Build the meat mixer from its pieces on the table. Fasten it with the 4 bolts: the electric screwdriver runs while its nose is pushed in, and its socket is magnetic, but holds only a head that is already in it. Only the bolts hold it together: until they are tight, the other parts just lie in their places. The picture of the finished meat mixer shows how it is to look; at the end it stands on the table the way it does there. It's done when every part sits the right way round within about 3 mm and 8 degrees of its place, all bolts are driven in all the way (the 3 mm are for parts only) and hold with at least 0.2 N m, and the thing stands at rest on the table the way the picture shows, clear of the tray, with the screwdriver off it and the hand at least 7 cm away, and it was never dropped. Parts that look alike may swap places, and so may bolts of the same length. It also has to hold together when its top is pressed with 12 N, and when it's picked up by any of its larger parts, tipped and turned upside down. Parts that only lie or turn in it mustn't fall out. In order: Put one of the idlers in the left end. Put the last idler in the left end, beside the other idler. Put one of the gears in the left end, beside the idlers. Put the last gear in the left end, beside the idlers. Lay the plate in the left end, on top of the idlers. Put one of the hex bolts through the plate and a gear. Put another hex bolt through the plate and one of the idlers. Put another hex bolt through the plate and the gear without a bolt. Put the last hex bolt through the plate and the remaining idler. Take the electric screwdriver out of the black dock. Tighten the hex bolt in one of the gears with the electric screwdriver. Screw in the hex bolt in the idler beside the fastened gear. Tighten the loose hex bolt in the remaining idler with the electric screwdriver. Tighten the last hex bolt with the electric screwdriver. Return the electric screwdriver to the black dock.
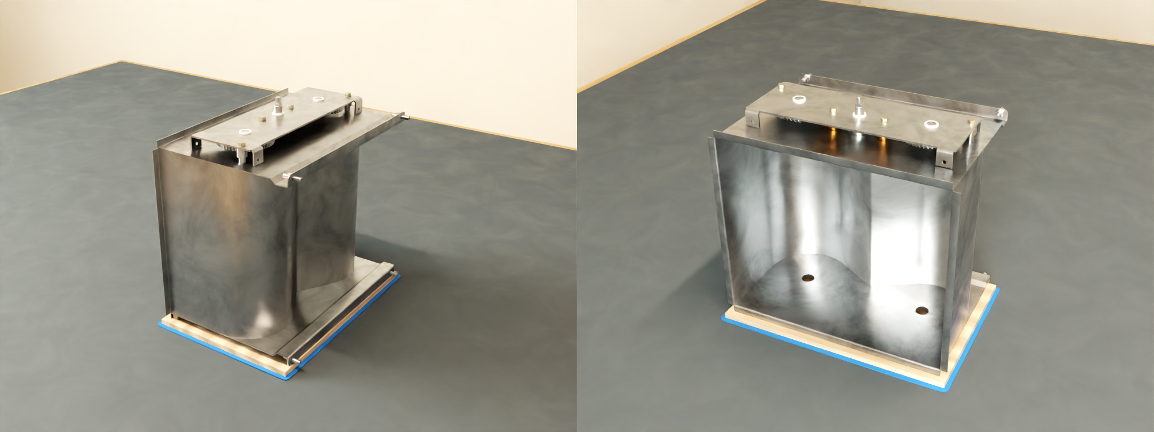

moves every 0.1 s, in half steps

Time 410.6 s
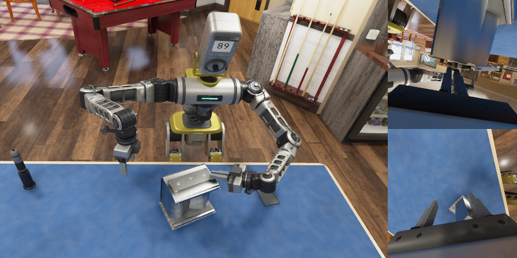C539 R456692415500600499515500599072e411656469 L535704425410528534465499406006e623691467

L500502500
L500502500
L501504498501500498515
L500504500501500498505
L500502500
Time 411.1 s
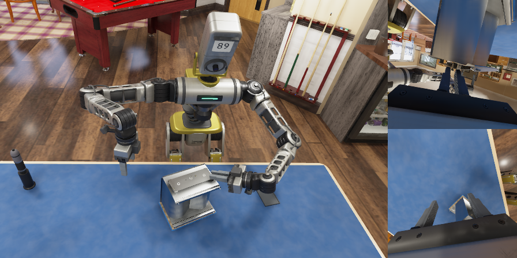C539 R456692415500600499515500599072e411656469 L535704425410528534465500406011e623691467

hold
hold
hold
hold
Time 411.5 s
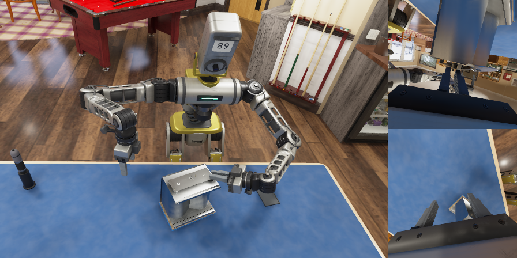C539 R456692415500600499515500599072e411656469 L535704424410528534465500406011e622691467

L500502500500500500505
hold
L500500500500500500497
L500498500
